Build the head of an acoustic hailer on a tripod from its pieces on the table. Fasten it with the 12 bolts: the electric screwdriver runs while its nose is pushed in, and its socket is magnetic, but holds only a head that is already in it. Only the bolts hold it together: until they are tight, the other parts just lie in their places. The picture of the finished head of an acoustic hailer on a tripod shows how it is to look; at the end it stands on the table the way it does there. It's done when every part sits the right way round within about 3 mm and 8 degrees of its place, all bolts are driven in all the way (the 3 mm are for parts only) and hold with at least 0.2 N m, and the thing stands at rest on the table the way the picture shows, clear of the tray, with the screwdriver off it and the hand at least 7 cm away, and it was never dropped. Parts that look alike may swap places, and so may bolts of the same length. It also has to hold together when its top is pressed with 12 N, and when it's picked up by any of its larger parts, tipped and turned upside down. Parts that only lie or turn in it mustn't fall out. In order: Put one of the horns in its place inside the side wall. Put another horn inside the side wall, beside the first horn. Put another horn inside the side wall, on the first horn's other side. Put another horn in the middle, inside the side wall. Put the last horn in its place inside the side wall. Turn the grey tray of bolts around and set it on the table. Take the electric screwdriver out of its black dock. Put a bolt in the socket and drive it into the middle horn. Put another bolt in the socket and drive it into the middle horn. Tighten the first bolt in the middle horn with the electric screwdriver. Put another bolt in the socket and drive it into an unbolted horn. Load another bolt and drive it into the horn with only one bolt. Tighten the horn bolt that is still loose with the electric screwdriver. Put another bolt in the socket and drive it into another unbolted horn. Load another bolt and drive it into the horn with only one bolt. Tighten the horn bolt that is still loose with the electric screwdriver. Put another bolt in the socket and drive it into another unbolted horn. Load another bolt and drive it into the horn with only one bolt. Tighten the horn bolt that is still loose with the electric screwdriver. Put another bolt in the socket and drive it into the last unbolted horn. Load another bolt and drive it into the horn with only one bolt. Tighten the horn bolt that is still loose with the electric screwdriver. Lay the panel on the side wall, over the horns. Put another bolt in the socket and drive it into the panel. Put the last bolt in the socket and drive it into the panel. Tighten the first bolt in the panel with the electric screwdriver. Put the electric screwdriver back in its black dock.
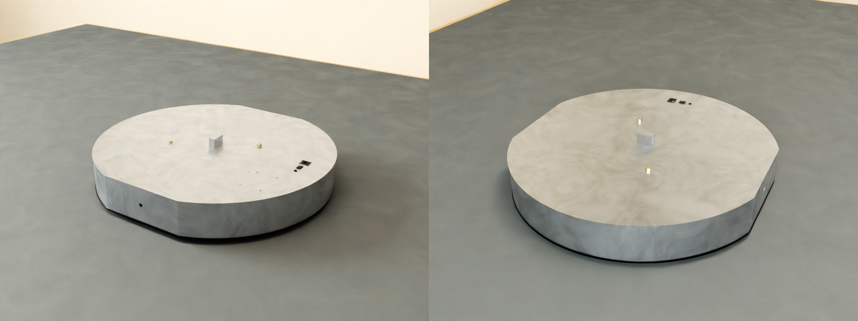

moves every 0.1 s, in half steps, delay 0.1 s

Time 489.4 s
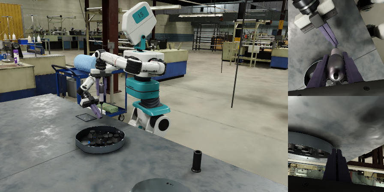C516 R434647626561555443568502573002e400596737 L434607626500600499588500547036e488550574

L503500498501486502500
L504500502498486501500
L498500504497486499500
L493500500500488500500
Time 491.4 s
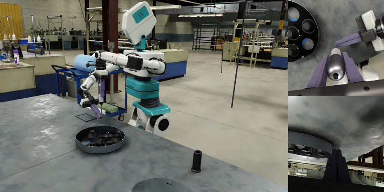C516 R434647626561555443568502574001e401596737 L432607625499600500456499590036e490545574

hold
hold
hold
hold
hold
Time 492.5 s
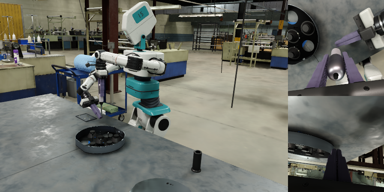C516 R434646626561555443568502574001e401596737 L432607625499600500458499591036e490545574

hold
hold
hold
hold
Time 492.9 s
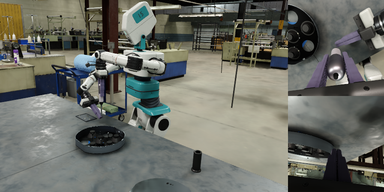C516 R434646626561555443568502574001e401596737 L432607625499600500458499591036e490545574

hold
R500500500500500500521
hold
hold
hold
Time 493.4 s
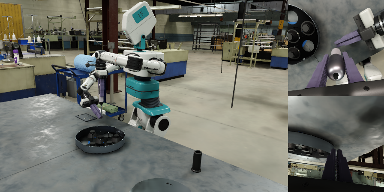C516 R434646626561555443568502573022e401596737 L432607625499600500458499591036e490545574

hold
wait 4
R499500503 L500494500
R495500508 L501488497
R488500514501502502500 L507482489
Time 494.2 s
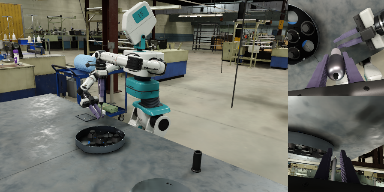C516 R433646626561555443568502574022e400596738 L432607625499600500458499591036e490545574

R478502522505506504500 L516480479
R467504534512516512500 L530482461
R458504546521526520500 L541488440
R449504558530538524500 L549492426
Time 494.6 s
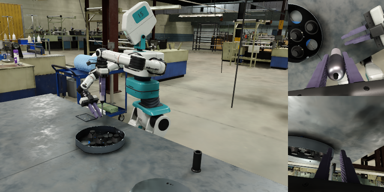C516 R428647632552562442574502567022e397590746 L437603618499600500458499591036e499545569

R445504568539546526500 L552494420
R444506575548552525500 L555498416
R443506576552556520503 L557500412
R445506572550560514500 L556500411
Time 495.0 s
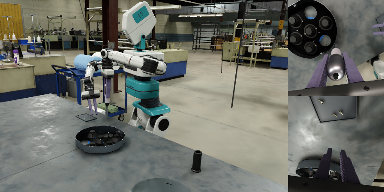C516 R416648647518586452593501538022e393573752 L449603600499600500458499591036e518548563

R455508566547564509496 L557498408
R465510555544568504500 L557498408
R472508547540572497490 L559500411
R478508541537574492500e498490454 L555512423
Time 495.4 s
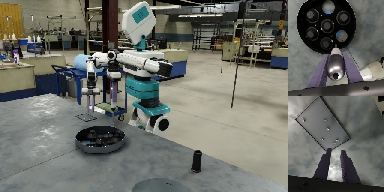C516 R406650659497598480599501489016e392569745 L461603580499600500458499591036e537552563

R483508538533574490500 L545528438
R486508536530574484500 L531542458
R487506533525574480495 L516548476
R490506529523574477500 L508544490
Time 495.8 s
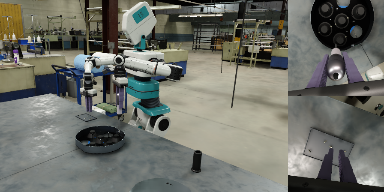C516 R402652667504600504578500437010e392569739 L470610567499600500458500591036e546556564

R493506527521572476500 L502534496
R495512524515562477500 L500520500
R495518519509552480500
R495524512505536485500
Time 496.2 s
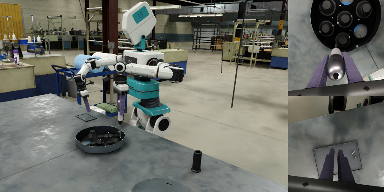C516 R400654673526596510537500407010e392573741 L470617567499600500458500591036e547557564

R498528508504522491500
R499524505
R501518502499502498500
R500510500
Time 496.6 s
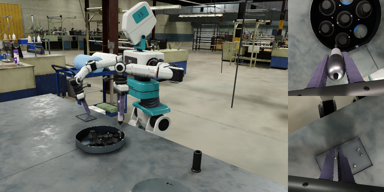C516 R399660675533594508523501403010e393576742 L470617567499600500458500591036e547557564

hold
hold
hold
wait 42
R500502500 L498502501
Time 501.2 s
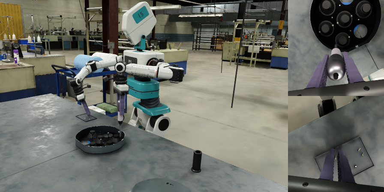C516 R399660675533594508523500403010e393577742 L470617567499600500458500591036e547557564

R500504500 L497512499
R502508499 L495520499e497496499
R503510501 L497522499
R503512501 L498520501
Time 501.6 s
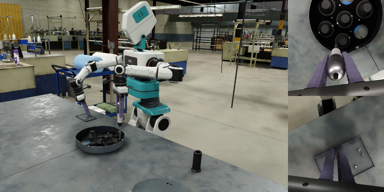C516 R400662675533594508523500403010e393577741 L469621566499600500458500591036e546557564

R500512500 L501516502
R499508498 L500508500
R500504500 L500504500
L499502498
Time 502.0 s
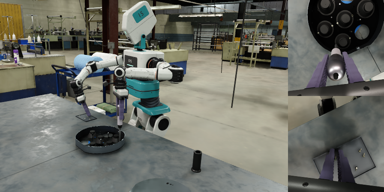C516 R400663675533594508523500403010e393577741 L470624567499600500458500591036e546558564

L499502498
L500502500
hold
hold
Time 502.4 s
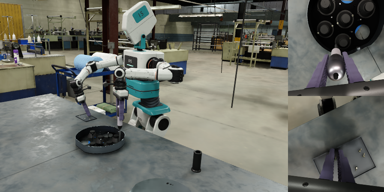C516 R400663675533594508523500403010e393577741 L470625567499600500458500591036e546558564

hold
hold
hold
hold
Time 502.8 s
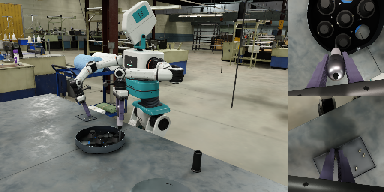C516 R400663675533594508523500403010e393577741 L470625567499600500458500591036e546558564

hold
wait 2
L500498500
hold
hold
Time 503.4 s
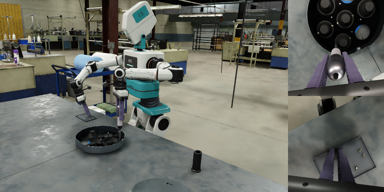C516 R400663675533594508523500403010e393577741 L470625567499600500458500591036e546558564

hold
hold
hold
hold
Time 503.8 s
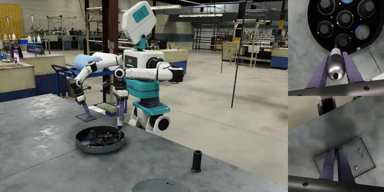C516 R400663675533594508523500403010e393577741 L470625567499600500458500591036e546558564

L501498502
hold
L500500500
L500502500
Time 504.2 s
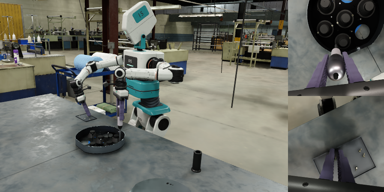C516 R400663675533594508523500403010e393577741 L470625567499600500458500591036e547558564

L500502500
L500502500
hold
hold
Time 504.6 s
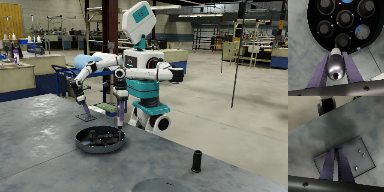C516 R400663675533594508523500403010e393577741 L470625567499600500458500591036e547558564

hold
hold
hold
hold
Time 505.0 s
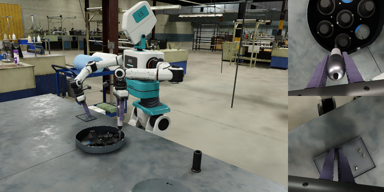C516 R400663675533594508523500403010e393577741 L470625567499600500458500591036e547558564

hold
L497502499
L495502499
L492502498
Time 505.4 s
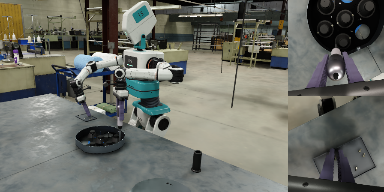C516 R400663675533594508523500403010e393577741 L470625567500600500458500591036e546558564

L490502499
L496500500
L502500499
L504500500
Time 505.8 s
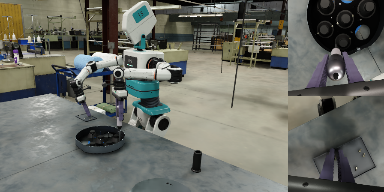C516 R400663675533594508523500403010e393577741 L469625567500600500458500591036e545558564

hold
hold
hold
hold
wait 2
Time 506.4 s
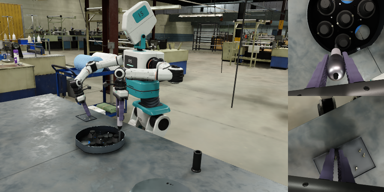C516 R400663675533594508523500403010e393577741 L469625567499600500458500591036e546558564

hold
hold
L499502498
L499504498
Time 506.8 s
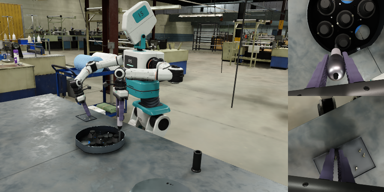C516 R400663675533594508523500403010e393577741 L469625567499600500458500591036e546558564

L500506500
L500510500
hold
hold
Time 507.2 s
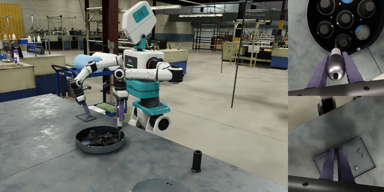C516 R400663675533594508523500403010e393577741 L469626567499600500458500591036e546558564

hold
hold
hold
hold
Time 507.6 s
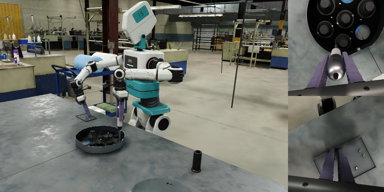C516 R400663675533594508523500403010e393577741 L469626567499600500458500591036e546558564

hold
hold
hold
hold
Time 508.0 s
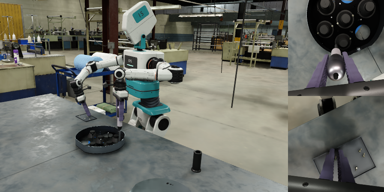C516 R400663675533594508523500403010e393577741 L469626567499600500458500591036e546558564

L500504500
L500500500
L500498500
hold
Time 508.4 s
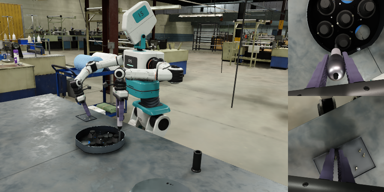C516 R400663675533594508523500403010e393577741 L469625567499600500458500591036e546558564

hold
hold
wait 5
L499504498
L499506498
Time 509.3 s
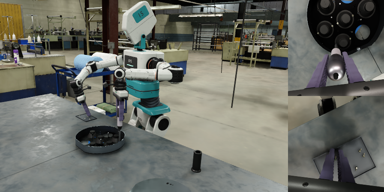C516 R400663675533594508523500403010e393577741 L469625567499600500458500591036e546558564

L500508500
L500508500
L499508498
L499510498
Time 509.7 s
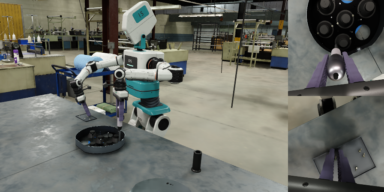C516 R400663675533594508523500403010e393577741 L469626567499600500458500591036e546558564

hold
L500508500
L500508500
hold
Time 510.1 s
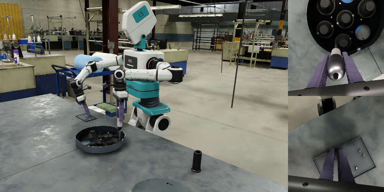C516 R400663675533594508523500403010e393577741 L469626567499600500458500591036e546558564

hold
L500508500
hold
hold
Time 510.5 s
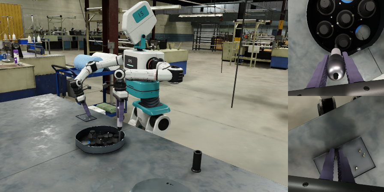C516 R400663675533594508523500403010e393577741 L469626567499600500458500591036e546558564

hold
R500504500500500500497
hold
hold
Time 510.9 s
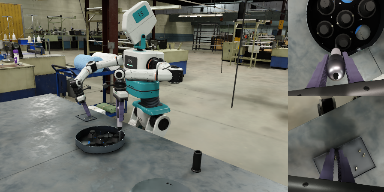C516 R400663675533594508523500403010e393577741 L469627567499600500458500591036e546558564

R500504500500500500508
R500504500500500500497
hold
hold
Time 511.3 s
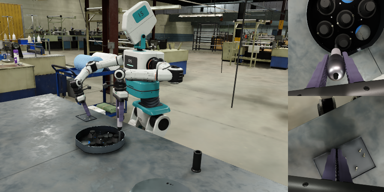C516 R400663675533594508523500403004e393577741 L469627567499600500458500591036e546558564

R500504500500500500508
R500504500500500500497
hold
hold
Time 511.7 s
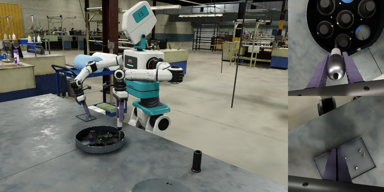C516 R400663675533594508523500403002e393577741 L469627567499600500458500591036e546558564

R500504500500500500508
hold
hold
hold
